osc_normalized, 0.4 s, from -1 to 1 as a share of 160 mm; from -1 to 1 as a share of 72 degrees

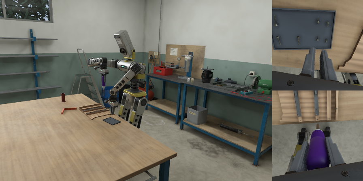R 323 -44 305, 1 0 -100, 17 -98 0, 34. L 388 257 67, 1 -12 -99, 0 -99 12, 11. Base. Camera 1187 1719 708, -57 -78 -25, -81 58 3

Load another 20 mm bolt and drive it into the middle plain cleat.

[0.000, 0.000, 0.000, 0.000, 0.000, 0.000, 0.57, -0.056, 0.199, -0.174, 0.080, 0.014, 0.147, 0.79, 0.000, 0.000, 0.000]
